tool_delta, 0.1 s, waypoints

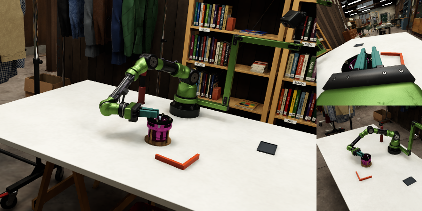R 33 492 1342, 97 -5 -22, -22 0 -98, 18. Camera 633, 3 32 95, 100 -9 0

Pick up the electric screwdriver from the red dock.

R532471491499488500540
